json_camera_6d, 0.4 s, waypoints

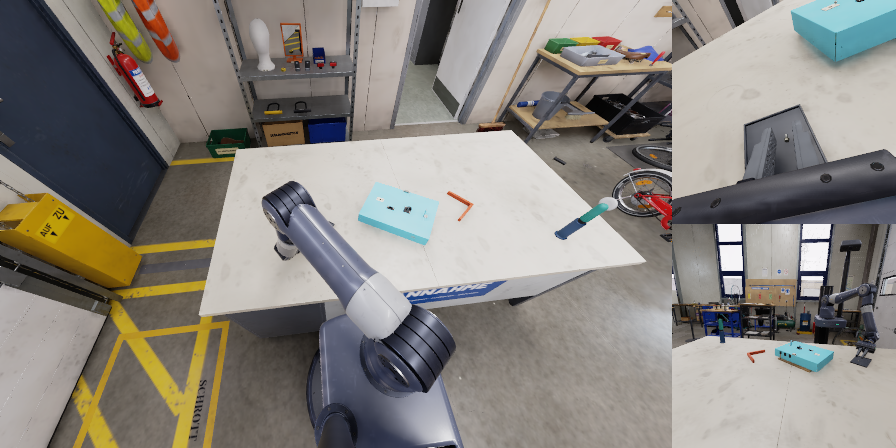R -68 16 984, 49 -33 81, 83 45 -33, 22. Base. Head -6 54. Camera 842, 0 -59 -81
{"arm": {"position": [-0.068, 0.016, 0.984], "rotation": [0.257, -0.832, -0.492, 0.831, 0.450, -0.327], "gripper": 0.022}, "base": [0.000, 0.000, 0.000], "head": [-0.103, 0.941]}

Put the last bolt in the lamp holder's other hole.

{"arm": {"position": [-0.067, 0.017, 0.986], "rotation": [0.253, -0.834, -0.490, 0.832, 0.446, -0.331], "gripper": 0.022}, "base": [0.000, 0.000, 0.000], "head": [-0.104, 0.941]}
